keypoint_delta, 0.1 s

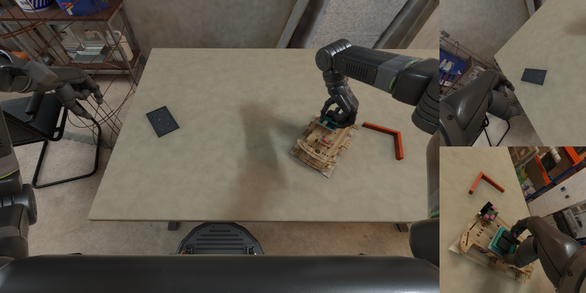R 409 483 411, -7 99 -13, 75 -3 -66, 45, tips 15 16 124, 23 76 125, 6 77 125, -10 42 59, -21 41 54. L -329 326 320, 0 100 0, -17 0 -98, 23, tips 15 -21 124, 16 -74 126, 6 -44 74, -10 -40 66, -21 -39 60. Base. Head 0 55. Camera 583, 0 85 52, 100 0 0

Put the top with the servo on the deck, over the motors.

R501500498511500491488501511t500506499i500497500m500498500l500500500 L500500500499500496500500505t500500500i500500500m500500500r500500500l500500500 B500500500
